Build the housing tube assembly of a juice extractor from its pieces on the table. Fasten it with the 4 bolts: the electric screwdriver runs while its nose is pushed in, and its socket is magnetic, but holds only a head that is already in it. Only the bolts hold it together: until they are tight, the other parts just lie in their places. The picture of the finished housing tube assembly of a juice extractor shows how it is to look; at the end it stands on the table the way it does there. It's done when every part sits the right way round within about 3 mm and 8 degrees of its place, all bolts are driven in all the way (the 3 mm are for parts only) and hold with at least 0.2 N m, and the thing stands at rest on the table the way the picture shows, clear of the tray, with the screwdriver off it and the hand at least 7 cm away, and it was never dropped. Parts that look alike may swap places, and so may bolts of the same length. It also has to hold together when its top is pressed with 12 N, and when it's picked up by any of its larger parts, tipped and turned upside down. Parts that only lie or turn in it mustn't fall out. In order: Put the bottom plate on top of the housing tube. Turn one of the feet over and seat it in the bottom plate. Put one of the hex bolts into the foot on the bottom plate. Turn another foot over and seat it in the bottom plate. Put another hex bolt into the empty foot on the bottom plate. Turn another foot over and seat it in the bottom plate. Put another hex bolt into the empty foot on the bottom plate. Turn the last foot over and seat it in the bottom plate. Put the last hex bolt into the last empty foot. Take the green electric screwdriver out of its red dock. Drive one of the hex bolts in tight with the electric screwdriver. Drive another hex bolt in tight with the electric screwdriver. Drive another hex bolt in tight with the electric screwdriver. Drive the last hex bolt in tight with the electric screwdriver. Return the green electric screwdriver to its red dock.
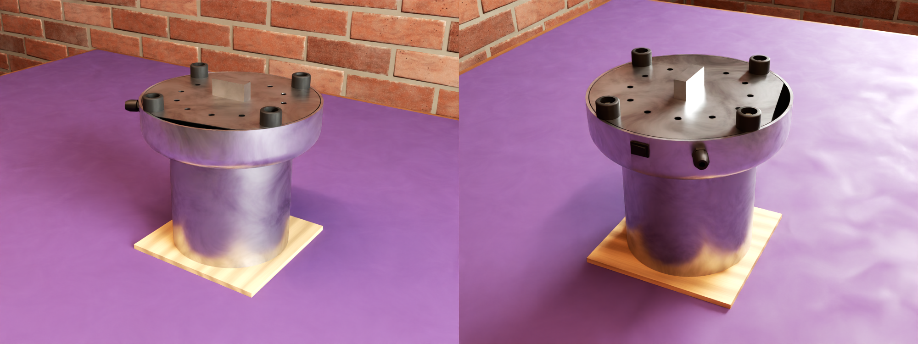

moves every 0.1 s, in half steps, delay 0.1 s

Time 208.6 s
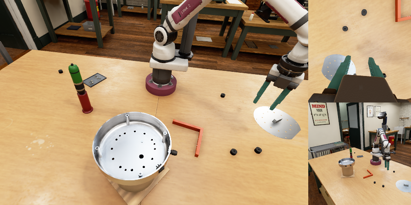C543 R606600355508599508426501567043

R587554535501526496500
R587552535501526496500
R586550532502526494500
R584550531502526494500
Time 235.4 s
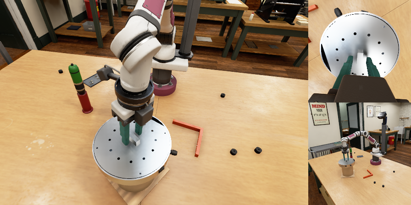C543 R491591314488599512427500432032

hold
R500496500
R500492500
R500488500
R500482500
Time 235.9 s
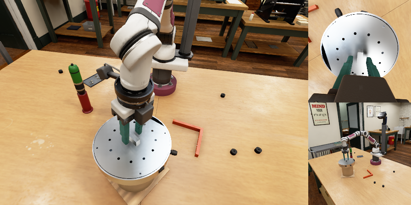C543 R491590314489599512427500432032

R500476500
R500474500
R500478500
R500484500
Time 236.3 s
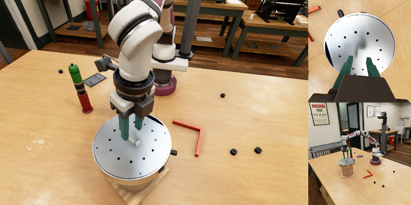C543 R491585314488599512427500432032

R500490500
hold
hold
hold
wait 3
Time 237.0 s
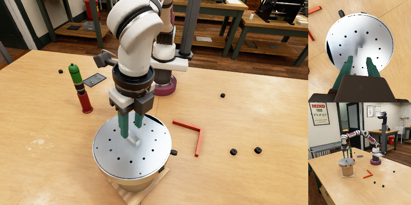C543 R491583314488599512427500432032

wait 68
R506500502500498500500
R516500504499496497500
R534502506498490495504
R552504511498482493500
R571508516498476489500
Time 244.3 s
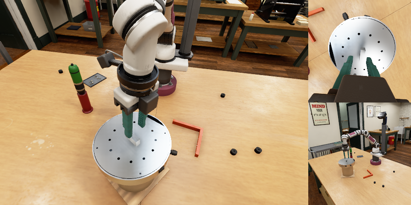C543 R496584315490599510431500428032

R589514518497470486500
R598520517497468486500
R600524518497466484500
R596532517497468484500
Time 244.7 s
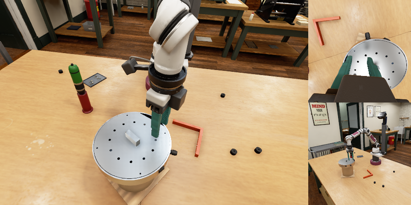C543 R511586319496600507445504417036

R592542515499468485500
R591550515499470485505
R586556515497472484500
R584560514497472486503
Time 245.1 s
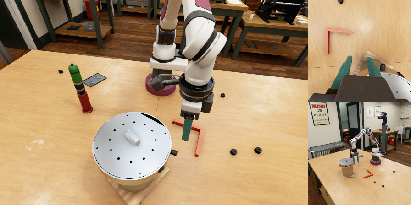C543 R530594322504600506466507406036

R584560514497472486500
R586558515497472486500
R588558516497472486500
R588558516497472486500
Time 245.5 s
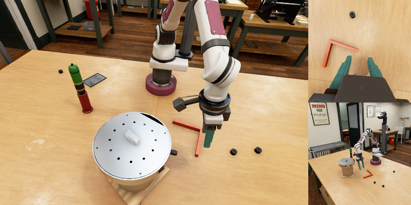C543 R547607326512599506486507401039

R589562518497472484500
R588562522497472484500
R586560521497472486500
R580556519497474486500
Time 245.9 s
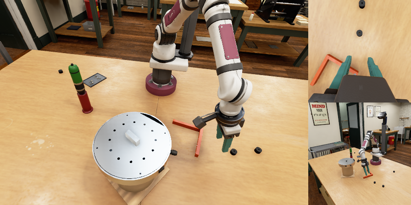C543 R565619330519598507506506400039

R570548513496476488500
R554538509497482490500
R537526505498488493500
R520516503500494496500
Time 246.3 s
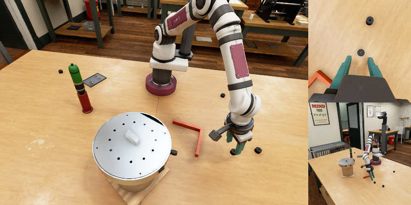C543 R580630333525596510524503403039

hold
hold
R501500498
hold
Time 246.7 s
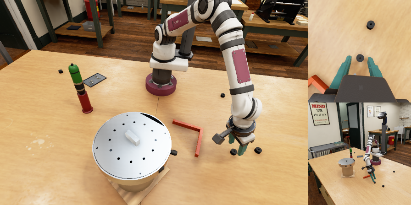C543 R582631333526596510526503404039

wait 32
R500500500501500498500
R500502500502500494500
R502508501504500489496
R504512501506498479500
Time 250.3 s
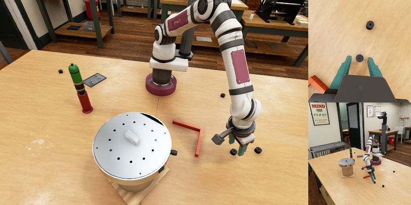C543 R582631333528595510526503404039

R504516501507500475493
R503520499508500473500
R503522499507500477500
R502520501504500484500
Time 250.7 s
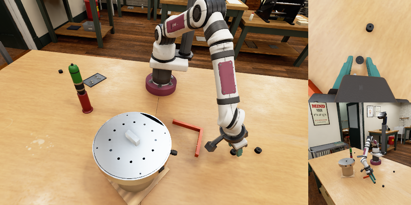C543 R582634333543589515527504404032

R500516500503500493500
R500512500
hold
hold
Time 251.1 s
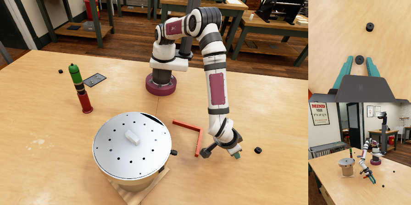C543 R583638333549585518528504404032

R500500500
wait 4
R500500500500500500468
hold
hold
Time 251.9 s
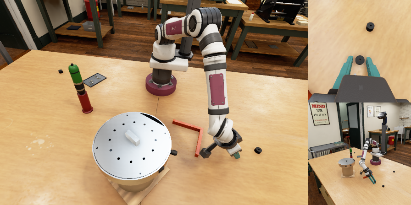C543 R583638333549585517527504404032

hold
hold
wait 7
R500500500499500502500
R501498498498500506500
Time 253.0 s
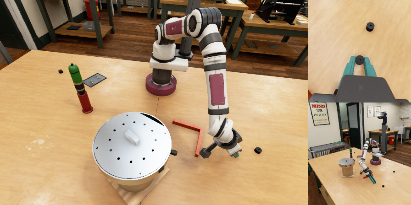C543 R583638333549586517527504404021

R501496498494498511500
R499494497492498516500
R498492499489498524500
R497492497487498529500
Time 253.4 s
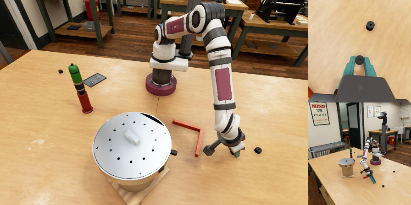C543 R582637333541590514528502404021

R496492494486498533500
R494492493485498535500
R495492492483496534500
R493492491485496535500
